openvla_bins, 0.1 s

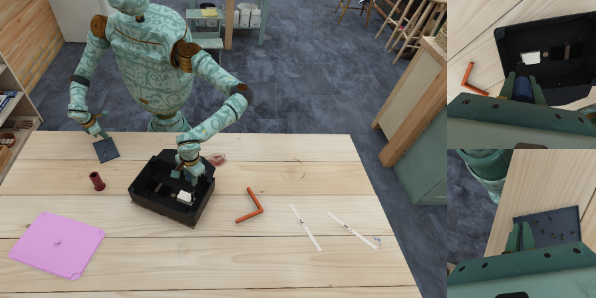R -598 -65 1396, 23 49 84, 54 65 -53, 7. L -127 120 1073, -5 66 75, -73 -54 43, 27. Base. Camera 1083, 4 -65 -76

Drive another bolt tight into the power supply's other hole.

128 128 128 128 128 128 20 128 128 128 128 128 128 1 128 128 128
